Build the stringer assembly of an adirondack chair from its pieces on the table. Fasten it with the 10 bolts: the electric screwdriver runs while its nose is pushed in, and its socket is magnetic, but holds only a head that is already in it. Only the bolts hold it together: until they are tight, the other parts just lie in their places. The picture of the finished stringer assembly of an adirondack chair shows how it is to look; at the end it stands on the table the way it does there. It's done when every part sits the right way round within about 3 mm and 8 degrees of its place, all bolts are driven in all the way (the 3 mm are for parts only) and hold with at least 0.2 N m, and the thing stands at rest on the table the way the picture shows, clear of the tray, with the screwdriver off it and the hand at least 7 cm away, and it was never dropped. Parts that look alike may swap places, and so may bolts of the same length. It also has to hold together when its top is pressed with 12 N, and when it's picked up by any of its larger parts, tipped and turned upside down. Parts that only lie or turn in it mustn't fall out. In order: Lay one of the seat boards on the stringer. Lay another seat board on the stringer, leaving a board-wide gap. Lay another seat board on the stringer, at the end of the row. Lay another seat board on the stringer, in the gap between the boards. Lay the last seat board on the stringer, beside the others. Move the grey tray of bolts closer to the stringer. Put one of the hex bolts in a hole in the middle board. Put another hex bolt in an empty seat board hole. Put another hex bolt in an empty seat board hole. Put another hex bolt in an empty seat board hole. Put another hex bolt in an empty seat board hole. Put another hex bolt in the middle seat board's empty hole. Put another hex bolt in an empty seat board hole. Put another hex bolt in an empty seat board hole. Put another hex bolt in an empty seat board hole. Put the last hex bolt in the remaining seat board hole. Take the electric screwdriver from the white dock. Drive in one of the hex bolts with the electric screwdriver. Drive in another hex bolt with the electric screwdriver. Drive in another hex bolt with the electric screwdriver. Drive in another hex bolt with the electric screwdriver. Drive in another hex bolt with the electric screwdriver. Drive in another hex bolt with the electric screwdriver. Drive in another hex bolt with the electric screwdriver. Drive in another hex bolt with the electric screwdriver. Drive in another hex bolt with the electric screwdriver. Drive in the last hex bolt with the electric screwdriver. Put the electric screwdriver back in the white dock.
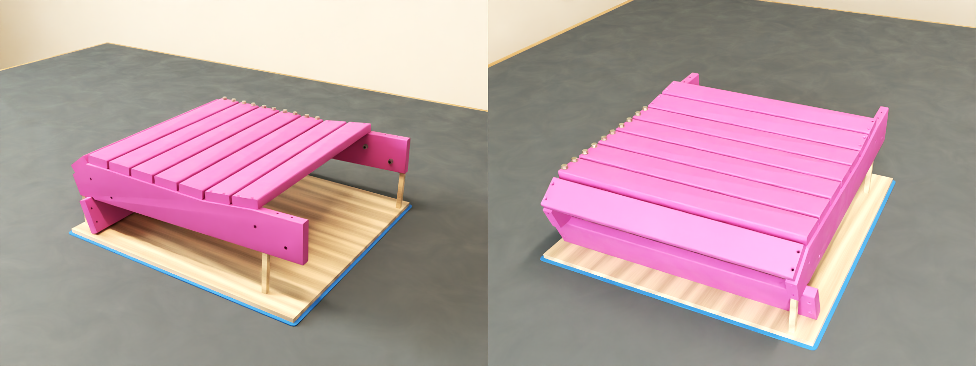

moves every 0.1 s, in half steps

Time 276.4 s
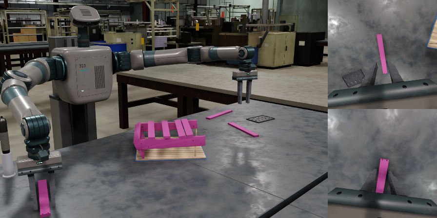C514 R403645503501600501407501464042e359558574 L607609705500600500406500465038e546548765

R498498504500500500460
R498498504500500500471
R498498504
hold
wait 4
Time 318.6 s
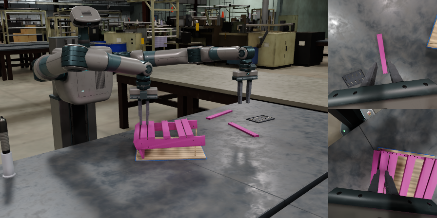C514 R476620647499600503600501504008e410535595 L607609705500600500406500465038e546548765

R499500383
R500502377e450512466
R503502374498500499500
R506502377
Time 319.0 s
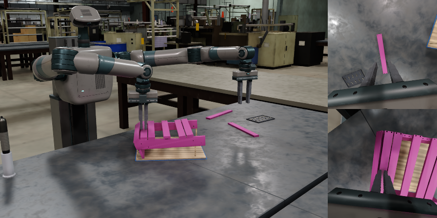C514 R476621629499600503600501504008e402537589 L607609705500600500406500465038e546548765

R508502387
R506500400
R503498423
R500496446
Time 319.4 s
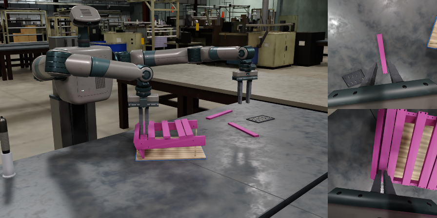C514 R478621613499600503600501505008e398539586 L607609705500600500406500465038e546548765

R497500471
R497504487
R496508498
R497508501
